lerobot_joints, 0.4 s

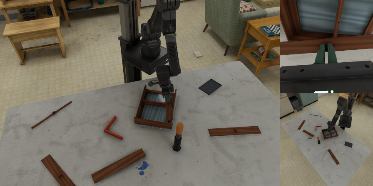R joints 31 48 99 20 30 91, 428 -247 130, 16 11 -98, -65 76 -2, 7. Torso joints 543. Base. Camera 989 -1044 1172, -50 49 -71, 72 69 -3
{"j1.pos": 31.0, "j2.pos": 47.7, "j3.pos": 98.6, "j4.pos": 20.1, "j5.pos": 30.3, "j6.pos": 90.9, "grip.pos": 6, "t1.pos": 542.6, "forward.pos": 0.0, "left.pos": 0.0, "turn_left.pos": 0.0}

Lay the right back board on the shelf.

{"j1.pos": 32.8, "j2.pos": 47.9, "j3.pos": 98.5, "j4.pos": 21.2, "j5.pos": 30.2, "j6.pos": 97.6, "grip.pos": 0, "t1.pos": 542.7, "forward.pos": -0.2, "left.pos": -0.1, "turn_left.pos": 0.0}
